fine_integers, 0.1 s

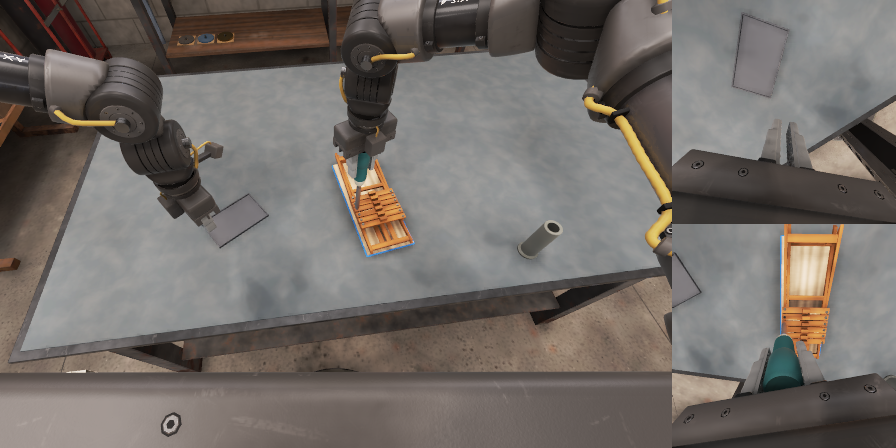R 572 -54 196, 1 1 -100, 50 -86 0, 34. L 461 262 153, 0 0 -100, -70 -71 0, 9. Base. Head 0 58. Camera 120 0 695, 53 0 -85, 0 -100 0
57176,-5382,19567,-30282,-8203,-158,3401,46117,26244,15265,29012,-11931,9,944,0,0,0,-17,10125

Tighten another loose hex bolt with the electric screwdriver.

57192,-5320,19402,-30281,-8197,-170,0,46050,26240,15306,29015,-11929,13,972,0,9,-1,-21,10125
